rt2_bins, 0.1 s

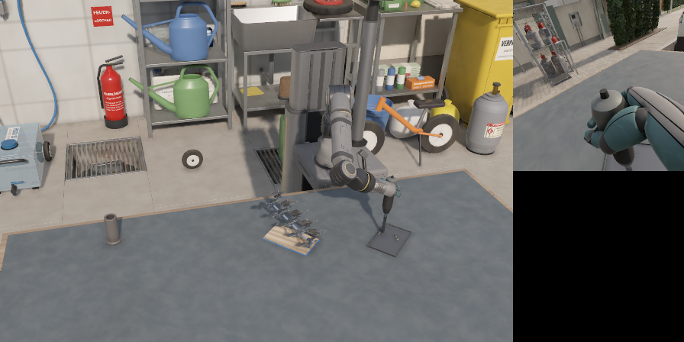R 481 15 925, -55 66 -51, 80 59 -10, 0, tips 13 31 103, 18 45 104, 4 42 103. Base. Camera 1722 -810 1843, -82 25 -52, 28 96 1

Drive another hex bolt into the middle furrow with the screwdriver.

0 125 128 129 128 128 128 255 128 128 128 128 128 128 128 128 128 128 128 128
